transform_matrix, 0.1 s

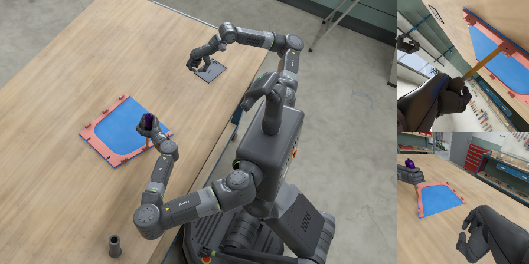R 450 -280 194, -12 33 -94, 94 35 0, 0, tips 18 36 106, 19 58 108, 6 44 74, -10 40 66, -21 39 59. L 557 72 153, 99 10 -8, -9 98 15, 0, tips 36 -63 103, 19 -35 71, 5 -34 71, -9 -30 67, -22 -29 65. Base. Camera 2 1030 1631, 17 -57 -80, -89 -43 12
right matrix: -0.329 0.936 -0.120 0.450 0.878 0.351 0.326 -0.280 0.347 0.002 -0.938 0.194; gripper: 0.000; thumb: 0.018 0.036 0.106; index: 0.019 0.058 0.108; middle: 0.006 0.044 0.074; ring: -0.010 0.040 0.066; little: -0.021 0.039 0.059
left matrix: -0.099 -0.091 0.991 0.557 0.144 0.984 0.104 0.072 -0.985 0.153 -0.084 0.153; gripper: 0.000; thumb: 0.036 -0.063 0.103; index: 0.019 -0.035 0.071; middle: 0.005 -0.034 0.071; ring: -0.009 -0.030 0.067; little: -0.022 -0.029 0.065
base: 0.000 0.000 0.000

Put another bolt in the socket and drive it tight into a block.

right matrix: -0.329 0.936 -0.121 0.450 0.878 0.351 0.326 -0.280 0.347 0.001 -0.938 0.194
left matrix: -0.101 -0.085 0.991 0.558 0.151 0.983 0.100 0.072 -0.983 0.160 -0.086 0.153; thumb: 0.034 -0.065 0.102; index: 0.021 -0.043 0.057; middle: 0.005 -0.043 0.058; ring: -0.010 -0.041 0.053; little: -0.022 -0.039 0.047
